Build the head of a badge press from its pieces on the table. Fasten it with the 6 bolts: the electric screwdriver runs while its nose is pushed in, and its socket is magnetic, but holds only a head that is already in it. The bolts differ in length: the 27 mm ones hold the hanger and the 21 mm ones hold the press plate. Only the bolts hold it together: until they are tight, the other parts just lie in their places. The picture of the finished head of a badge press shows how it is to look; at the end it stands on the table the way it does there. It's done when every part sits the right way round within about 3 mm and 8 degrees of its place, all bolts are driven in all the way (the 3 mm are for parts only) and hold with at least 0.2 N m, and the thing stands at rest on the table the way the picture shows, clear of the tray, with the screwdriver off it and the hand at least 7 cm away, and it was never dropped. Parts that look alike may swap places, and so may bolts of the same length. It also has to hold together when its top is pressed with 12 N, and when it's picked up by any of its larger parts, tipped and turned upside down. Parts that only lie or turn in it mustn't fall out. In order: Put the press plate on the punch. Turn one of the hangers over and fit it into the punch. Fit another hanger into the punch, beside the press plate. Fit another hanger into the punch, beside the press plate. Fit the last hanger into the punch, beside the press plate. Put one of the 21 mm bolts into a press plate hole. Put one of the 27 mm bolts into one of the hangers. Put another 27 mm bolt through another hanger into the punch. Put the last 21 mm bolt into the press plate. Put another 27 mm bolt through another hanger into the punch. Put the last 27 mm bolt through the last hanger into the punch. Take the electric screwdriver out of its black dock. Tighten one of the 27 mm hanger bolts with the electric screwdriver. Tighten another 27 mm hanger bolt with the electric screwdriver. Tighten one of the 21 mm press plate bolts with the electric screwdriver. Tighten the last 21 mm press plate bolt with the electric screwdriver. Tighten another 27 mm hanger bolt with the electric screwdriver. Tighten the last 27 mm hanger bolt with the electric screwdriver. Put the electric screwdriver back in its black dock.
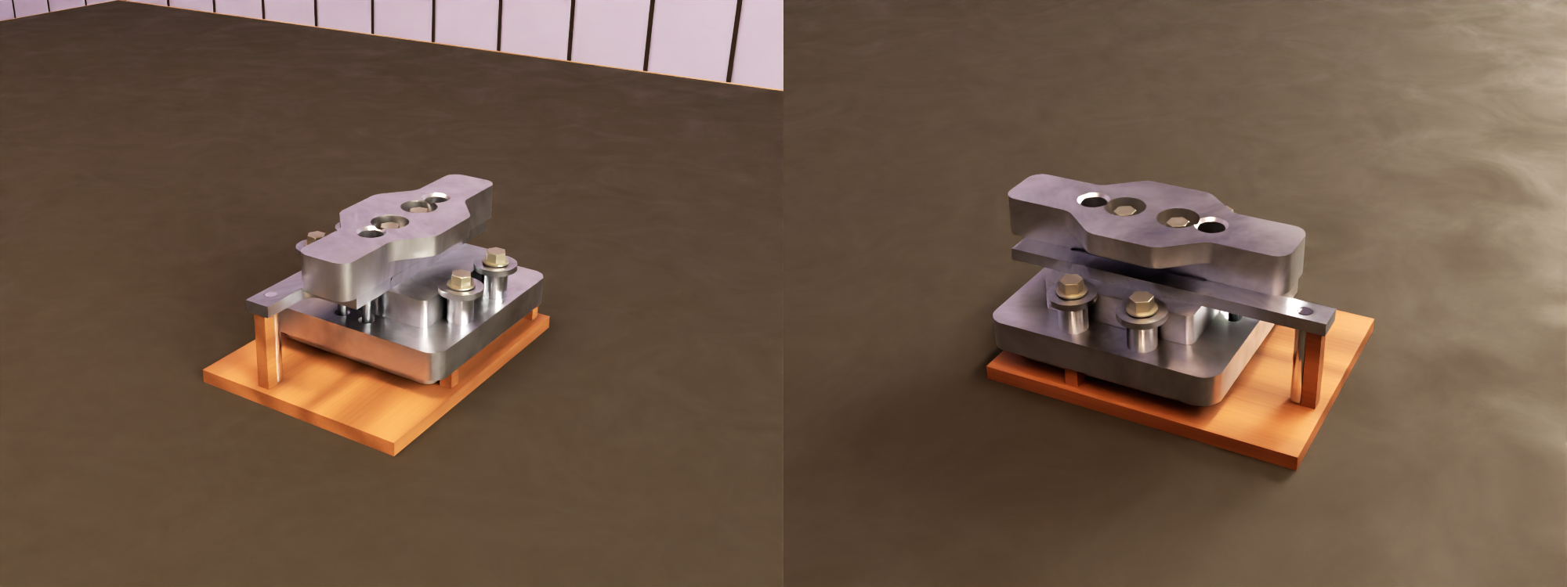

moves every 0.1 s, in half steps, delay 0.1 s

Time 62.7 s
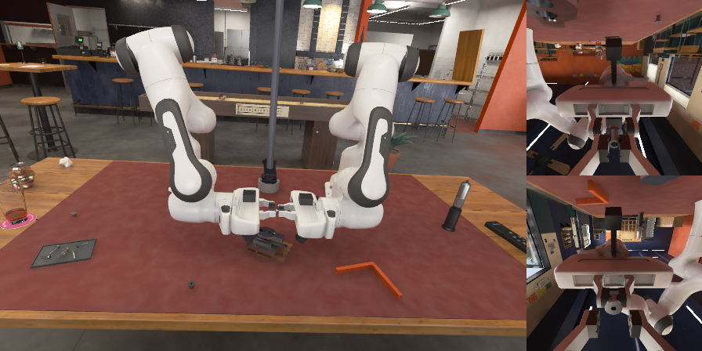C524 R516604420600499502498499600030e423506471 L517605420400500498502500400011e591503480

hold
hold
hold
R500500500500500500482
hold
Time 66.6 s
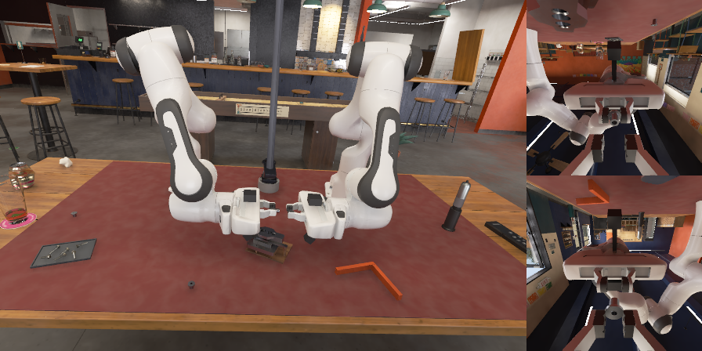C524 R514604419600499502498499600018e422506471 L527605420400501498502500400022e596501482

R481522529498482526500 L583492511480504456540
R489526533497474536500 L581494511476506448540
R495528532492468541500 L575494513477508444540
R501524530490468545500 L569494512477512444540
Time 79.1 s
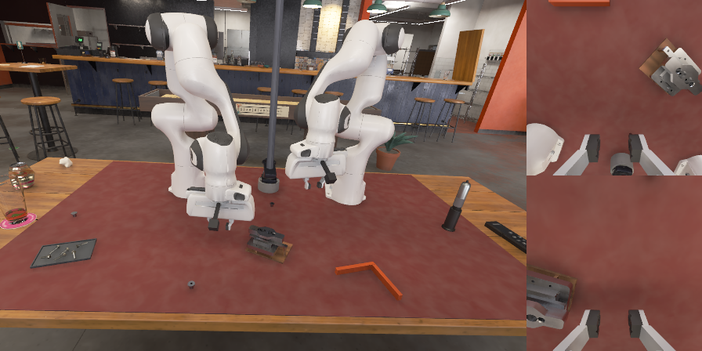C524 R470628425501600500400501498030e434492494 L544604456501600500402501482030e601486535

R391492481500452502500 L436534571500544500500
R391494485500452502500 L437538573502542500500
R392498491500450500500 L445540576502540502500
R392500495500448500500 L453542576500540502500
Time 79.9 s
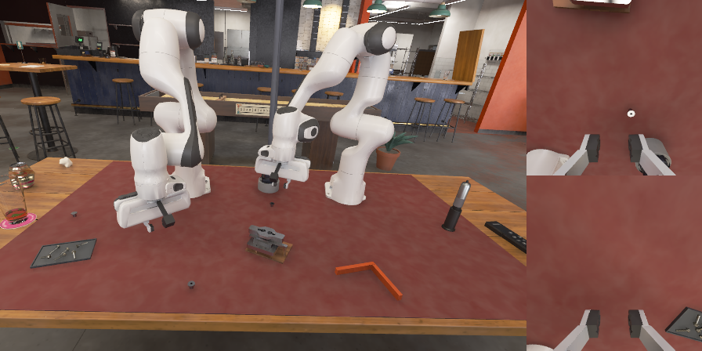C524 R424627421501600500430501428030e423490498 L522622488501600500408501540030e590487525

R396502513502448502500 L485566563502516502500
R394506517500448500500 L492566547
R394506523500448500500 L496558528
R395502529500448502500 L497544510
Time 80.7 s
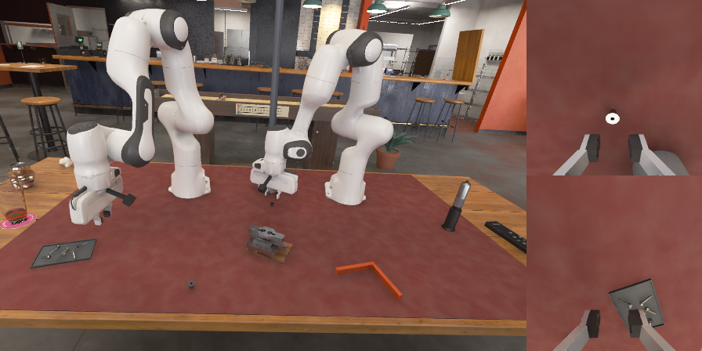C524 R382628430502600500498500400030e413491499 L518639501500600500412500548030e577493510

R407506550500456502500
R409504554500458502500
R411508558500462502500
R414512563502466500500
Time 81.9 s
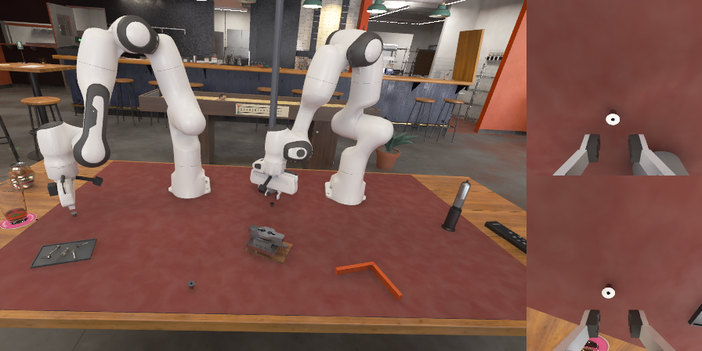C524 R337639463501600501552500415030e391497503 L518640501500600500412500548030e577494509

R500498498500500500500
hold
hold
hold
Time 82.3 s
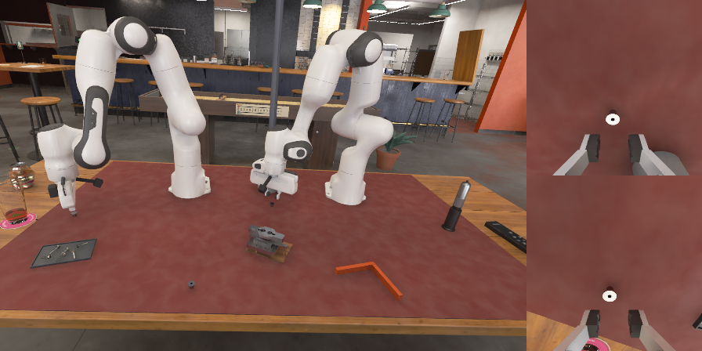C524 R337640463501600501552500414030e391497502 L518640501500600500412500548030e577494509

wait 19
L502510502
L506522505
L505530506
L504528504
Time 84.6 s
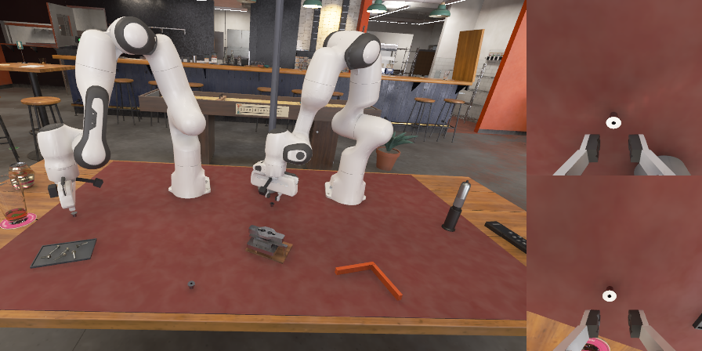C524 R337640463501600501552500414030e391497502 L519643502500600500412500548030e573496507

L504522502
L502516500
L500512500
L500510502
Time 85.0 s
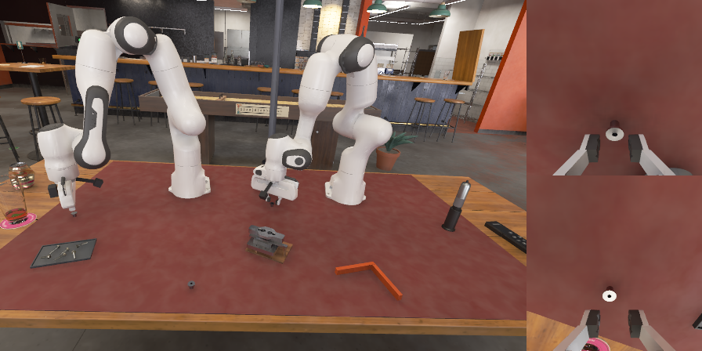C524 R337640463501600501552500414030e391497502 L520648502500600500412500548030e569498506

L500506502
hold
hold
L500500500500500500481
hold
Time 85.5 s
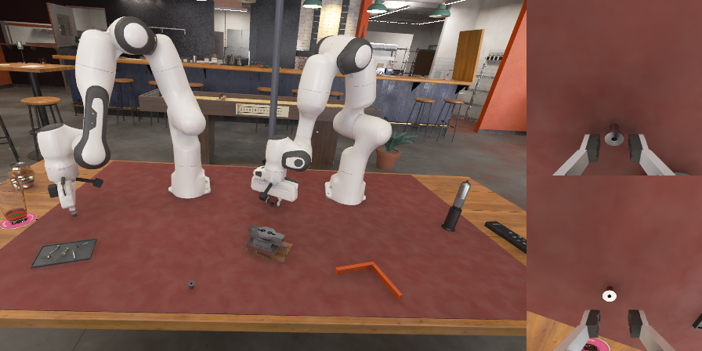C524 R337640463501600501552500414030e391497502 L520648502500600500412500548030e568499506

hold
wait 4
L500500500500500500490
hold
hold
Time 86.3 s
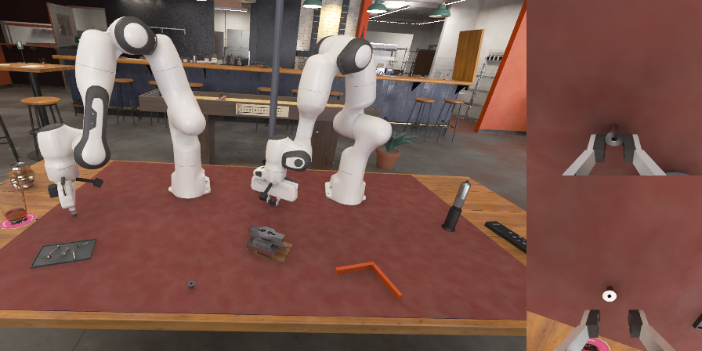C524 R337640463501600501552500414030e391497502 L520648502500600500412500548018e568499506

hold
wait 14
L500490500
L502476500
L500460496
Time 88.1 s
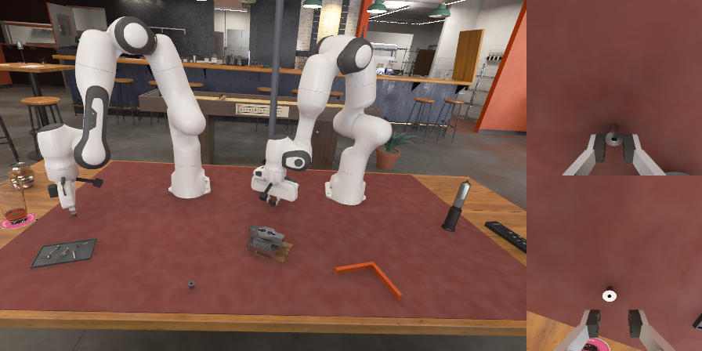C524 R337640463501600501552500414030e391497502 L520647502500600500412500548018e570497507

L499450488
L501448462
L504452436500498500500
L505460416500494498500
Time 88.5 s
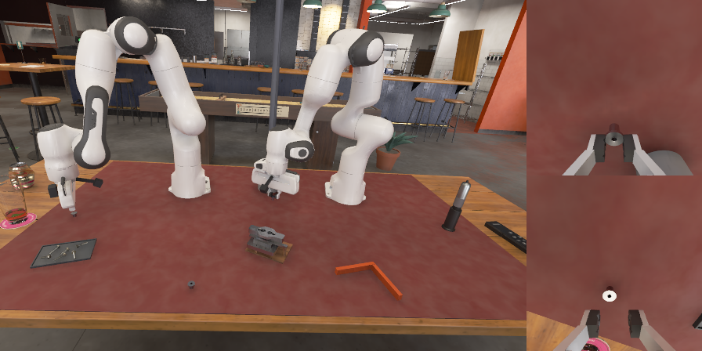C524 R337640463501600501552500414030e391497502 L520638499500600500413500548018e579492510

L506468408500494498500
L504476404500494500500
L502482404498494500500
L502486402498494500500
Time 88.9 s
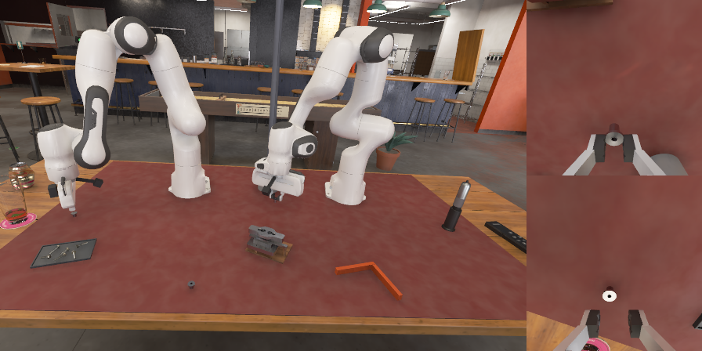C524 R337640463501600501552500414030e391497502 L521631480500600501411499545018e585491510

L503488400498494500500
L505494400500494500500
L506500402
L505514414498496500500
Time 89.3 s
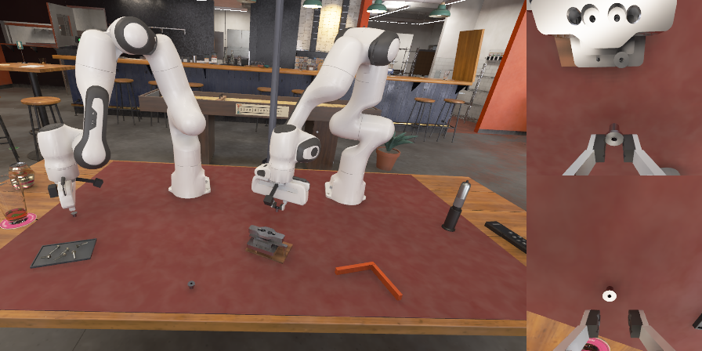C524 R337640463501600501552500414030e391497502 L522629456500600501409500541018e586494500

L502526432
L499536462
L499536486
L498524500
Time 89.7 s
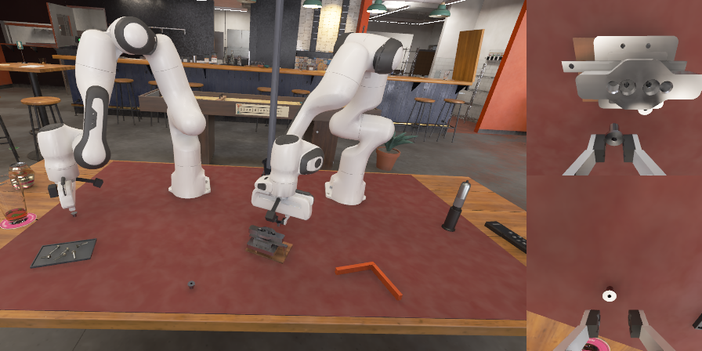C524 R337640463501600501552500414030e391497502 L522634444501600501408501540018e583499491

hold
hold
hold
hold
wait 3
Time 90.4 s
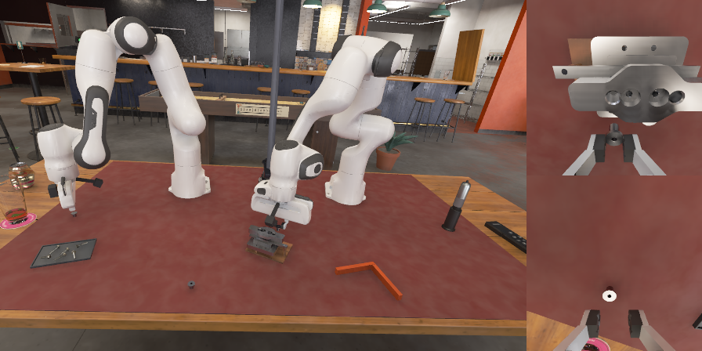C524 R337640463501600501552500414030e391497502 L522636444501600500408501540018e583499490

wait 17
L498502500
L494510495
L492516495
L494518497
L496514500500500502500
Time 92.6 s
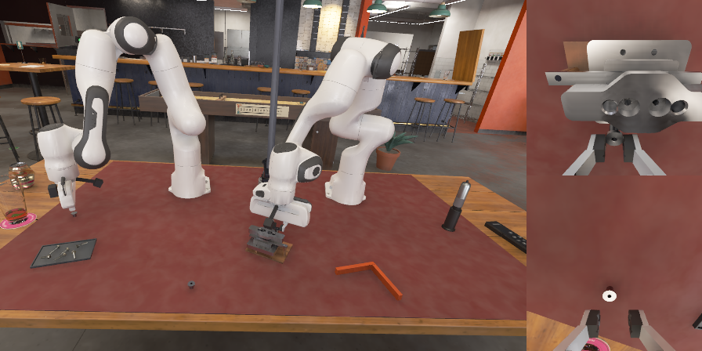C524 R337640463501600501552500414030e391497502 L521639443501600500408501540018e581501488

L498512500
L498510500
L498506498
L498504498
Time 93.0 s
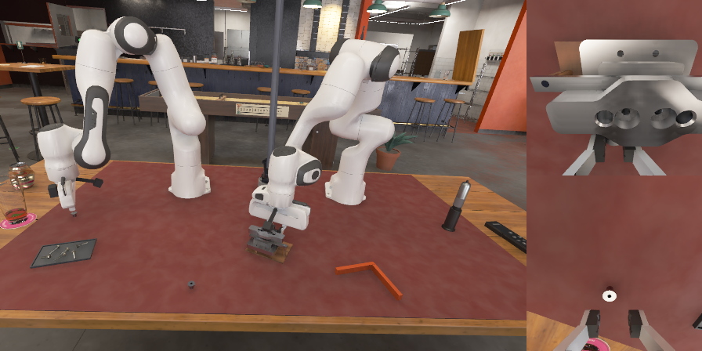C524 R337640463501600501552500414030e391497502 L520641443500600500408500540018e580503487

hold
hold
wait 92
L500502500500500500514
L500502500500500500503
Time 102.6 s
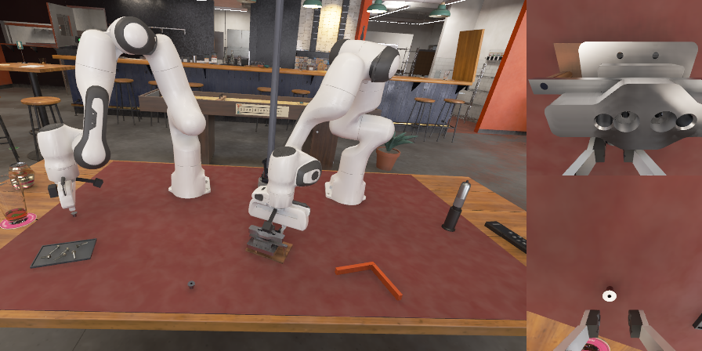C524 R337640463501600501552500414030e391497502 L520641443500600500408500540018e580503486

R500502500 L500500500
R494510501 L500492500
R488520503 L500480502
R486528503 L504468500
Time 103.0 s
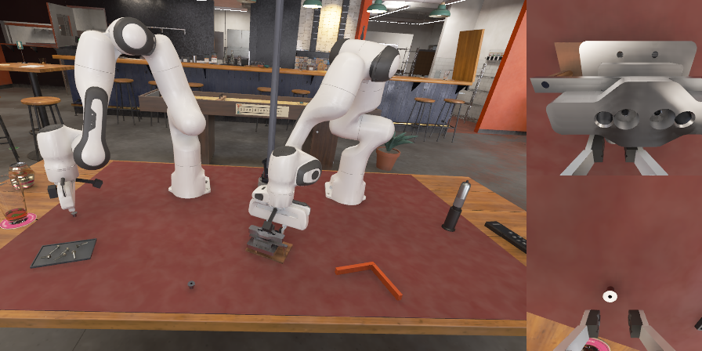C524 R336641463501600501552500414030e390498502 L520640443500600500408500540021e580503487

R488528501 L512458497
R494524501 L535450491
R498516502 L560444485502498498534
R500512500 L582442485502488498500
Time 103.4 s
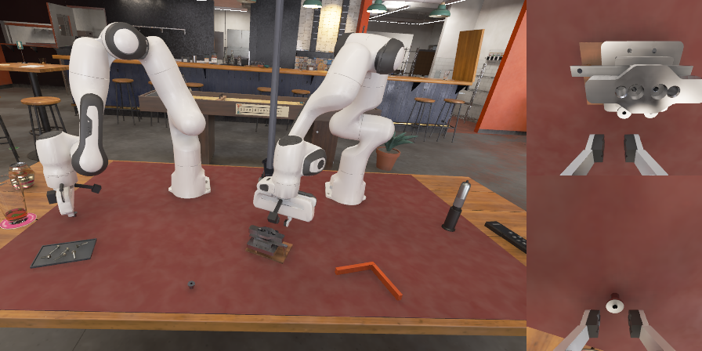C524 R334647464501600501552500414030e385501500 L526631442500600500408500540021e585497492

R502510500 L591444492500476500500
R502506500 L593446496500466500500
R500502500500500500481 L591448494500458500500
L593452494502452498500
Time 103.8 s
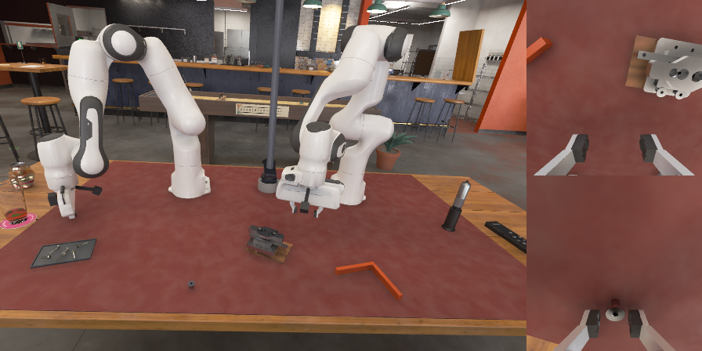C524 R334648464501600501552500414030e383503499 L544619440499600500402499522055e593489507

L597458494502448498500
L598460499502444498500
L600460503500442498500
L600460505500440498500
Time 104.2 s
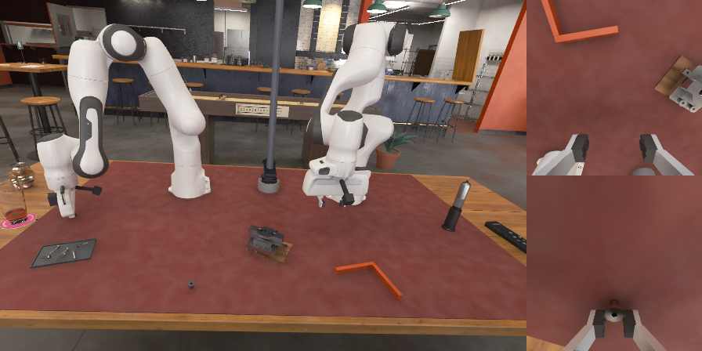C524 R334649464501600501552500414019e383503499 L567609440500600500403500477055e600486527

L600458505502440498500
L602458505502438500500
L606460509500436500500
L605462513500434498500
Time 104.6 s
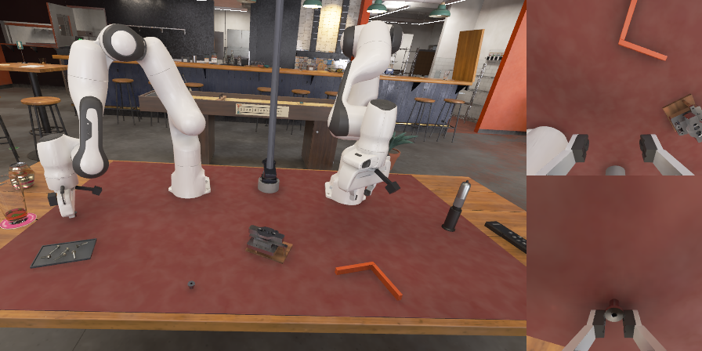C524 R334649464501600501552500414019e383503499 L589600441499600500423499436055e601486541

L601462513502434498500
L601464513502434498500
L601466517500434498500
L601470521500434498500
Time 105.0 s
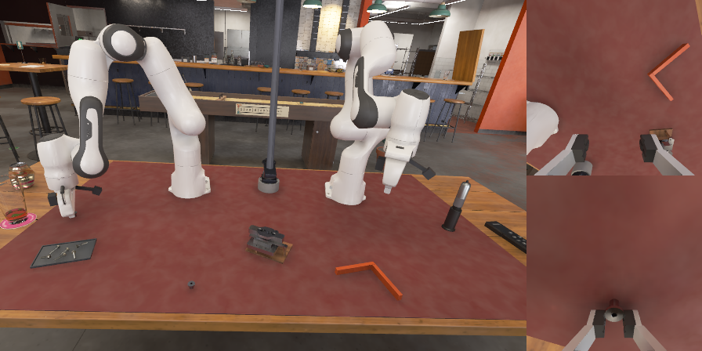C524 R334649464501600501552500414019e383503499 L611593444499600500463500407055e598488550

L598472523500434498500
L600474525502434498500
L602474527502434498500
L602478529500436498500
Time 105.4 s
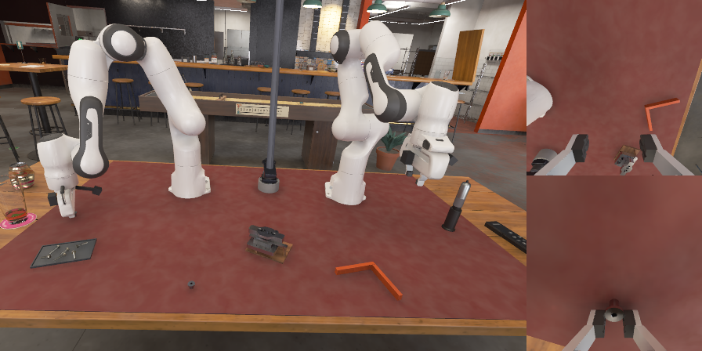C524 R334648464501600501552500414019e383503499 L629588449499600500505500400055e594490553

L602480531500438498500
L604482533500440498500
L604484533500442498500
L603488537500444498500
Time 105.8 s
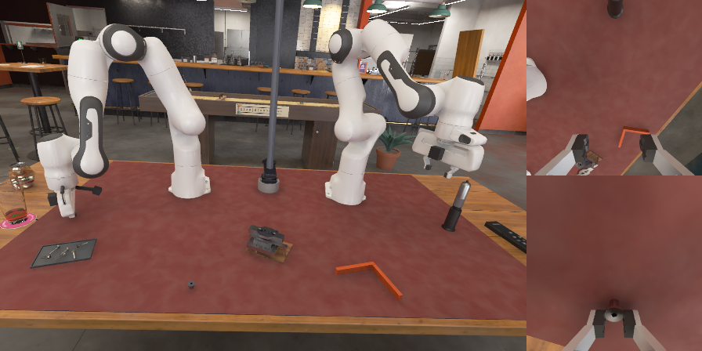C524 R334648464501600501552500414019e383503499 L651583455500600500548500413055e590490551

L601492541502448498500
L600492547502450500500
L598492549500454498500
L596498549500462498500
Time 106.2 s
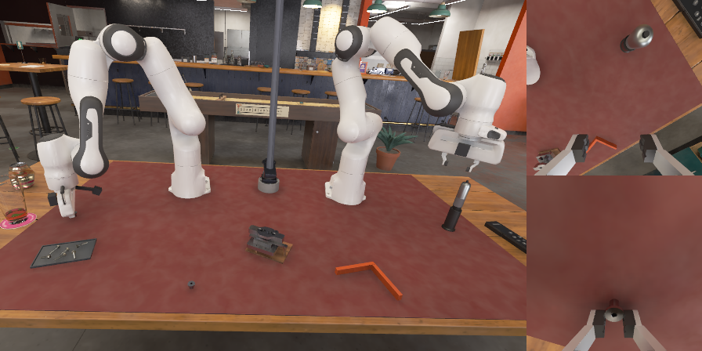C524 R334648464501600501552500414019e383503499 L674581466499600500580500440055e592487542

L592506548500470498500
L582516549502482498500
L570524548
L545536534
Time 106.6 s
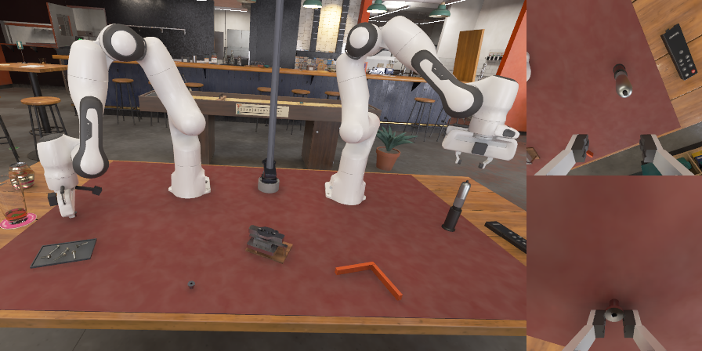C524 R334649464501600501552500414019e383503499 L690583475499600500588501452055e598486538

L523540516
L508528505
hold
hold
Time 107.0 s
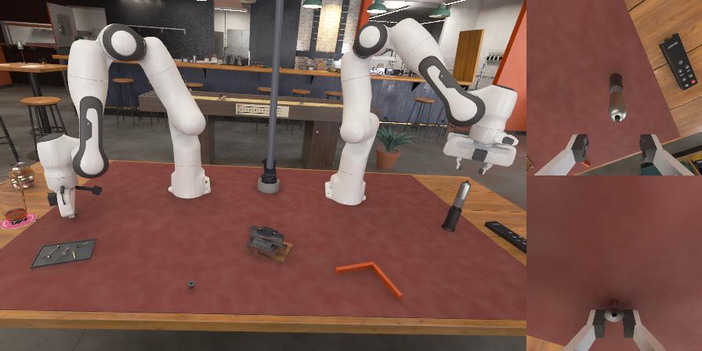C524 R334648464501600501552500414019e383503499 L695590478500600501588500452055e604485534

L500500500
R500500500
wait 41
R500492500
R500480498
R505464494
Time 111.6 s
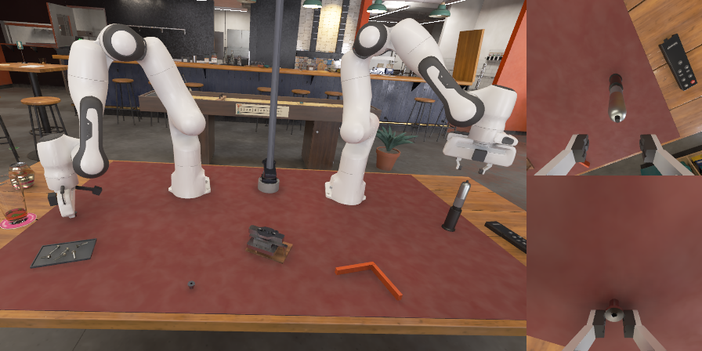C524 R334647464501600501552500414019e384502500 L695590478500600501588500452055e603485534

R511452491
R526446478
R550448460
R571454448500496500500
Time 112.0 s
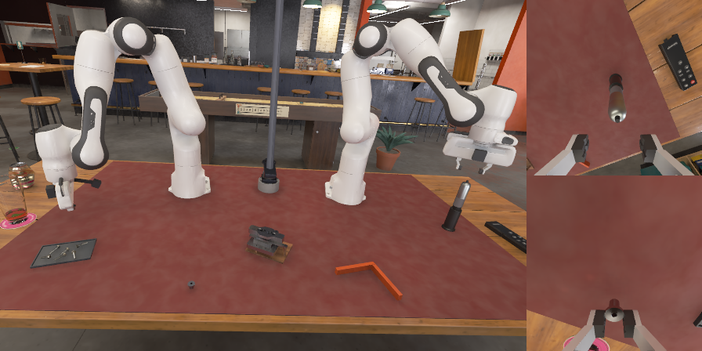C524 R337639461501600500552500414019e391497502 L695590478500600501588500452055e603485534

R581462445500494500500
R587468449500492500500
R591472452500490498500
R591474452500488498500
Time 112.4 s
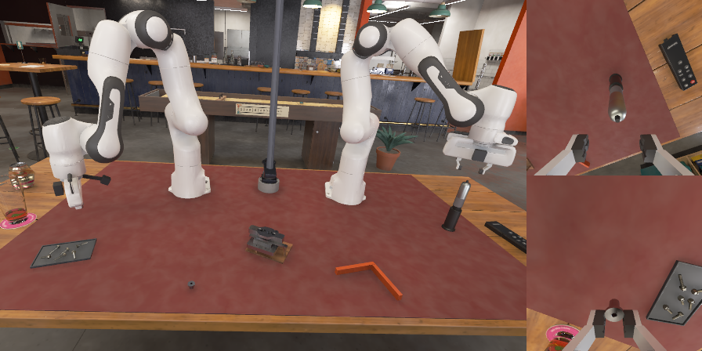C524 R356629449500600500555500417019e406490505 L695590478500600501588500452055e603485534

R591478450500488498500
R593480452500488500500
R594482456500488500500
R596484460500486498500
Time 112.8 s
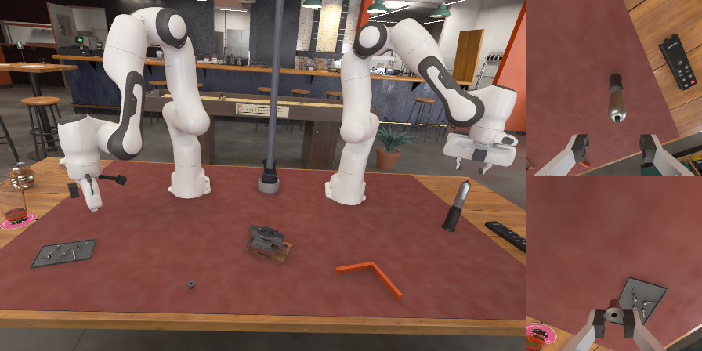C524 R375624439500600501562501422019e416488506 L695590478500600501588500452055e603485534

R597484464500486498500
R597486466500486500500
R599486468500486500500
R601488471500486498500
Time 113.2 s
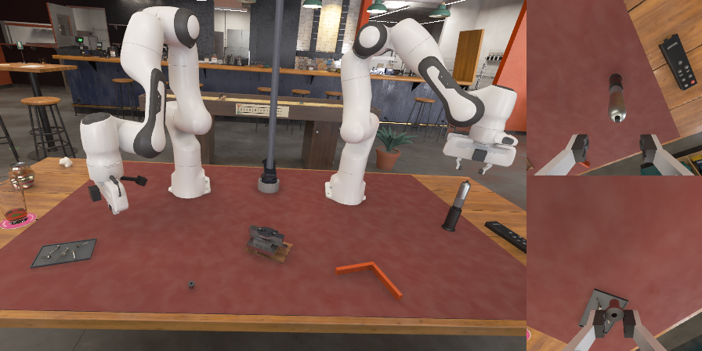C524 R394622432500600501569501427019e421487508 L695590478500600501588500452055e603485534

R603492473500486498500
R602494477500486498500
R602494479500484498500
R604494479500484500500
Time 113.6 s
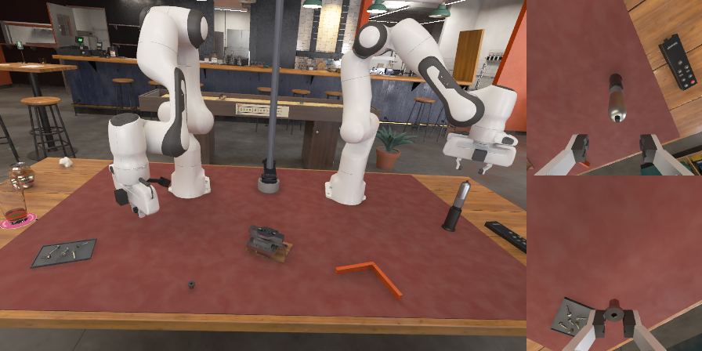C524 R416620426500600501576501435019e427487508 L695590478500600501588500452055e603485534

R606496479500486500500
R606498481498486498500
R604502483498486498500
R604506485500486498500
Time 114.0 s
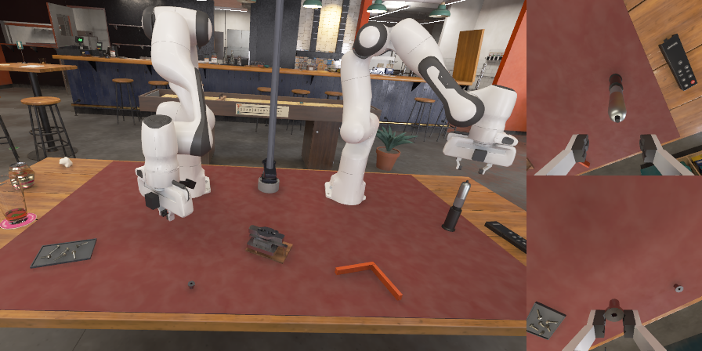C524 R441619422500600501583501444019e430488505 L695590478500600501588500452055e603485534

R605512491500488498500
R605514493500488498500
R603516497500488498500
R602518501500488498500
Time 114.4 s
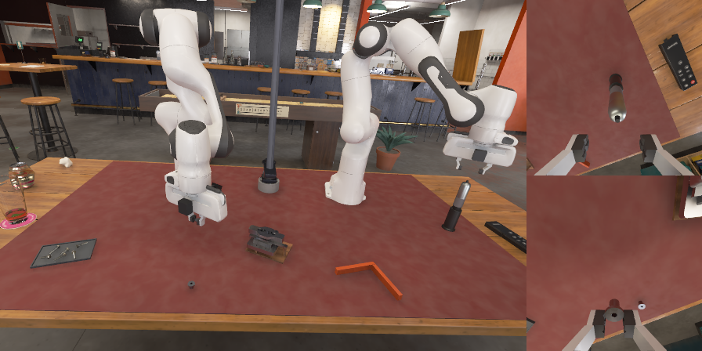C524 R464621420500600502588501452019e431491496 L695590478500600501588500452055e603485534

R602522503498490500500
R602526505498492500500
R601532511500492498500
R595536514500494498500
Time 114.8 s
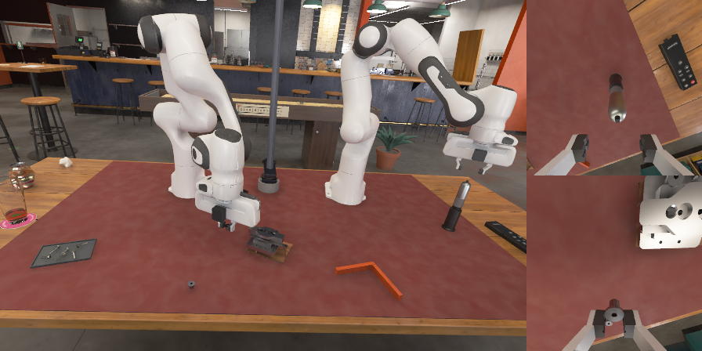C524 R483625420499600501591501458019e433494488 L695590478500600501588500452055e603485534

R583540515
R557540511
R528540506
R506530501
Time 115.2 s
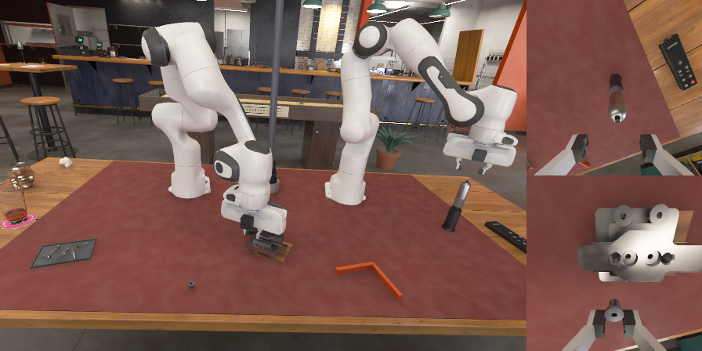C524 R501634424499600502592501460019e440502477 L695590478500600501588500452055e603485534

hold
R500502498
hold
hold
